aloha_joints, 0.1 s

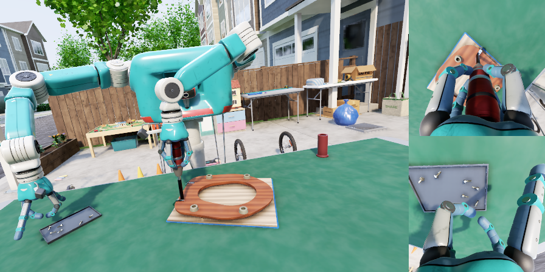R joints 61 73 -93 84 -87 53 -62, 442 -470 43, 0 0 -100, -8 -100 0, 9, tips 0 -11 111, 96 0 108, 0 12 111, -92 0 112. L joints 99 9 -102 69 -71 63 -41, 446 -60 153, 0 -4 -100, -42 -91 4, 28, tips 0 24 122, 18 0 122, 0 -18 123, -24 0 122. Torso joints 485. Base. Camera 1055 -23 382, -96 8 -25, 12 99 -12
[1.734, 0.160, -1.775, 1.199, -1.248, 1.096, -0.721, 0.22, 0.000, 0.024, 0.122, 0.018, 0.000, 0.122, 0.000, -0.018, 0.123, -0.024, 0.000, 0.122, 1.071, 1.266, -1.622, 1.471, -1.526, 0.929, -1.079, 0.08, 0.000, -0.011, 0.111, 0.096, 0.000, 0.108, 0.000, 0.012, 0.111, -0.092, 0.000, 0.112, 0.485, 0.000, 0.000, 0.000]

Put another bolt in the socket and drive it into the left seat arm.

[1.739, 0.162, -1.771, 1.202, -1.246, 1.100, -0.720, 0.10, 0.001, -0.006, 0.103, -0.019, 0.002, 0.093, 0.004, 0.018, 0.096, 0.016, 0.002, 0.090, 1.071, 1.267, -1.622, 1.472, -1.526, 0.928, -1.079, 0.08, 0.000, -0.011, 0.111, 0.096, 0.000, 0.108, 0.000, 0.012, 0.111, -0.095, 0.000, 0.109, 0.485, 0.000, 0.000, 0.000]
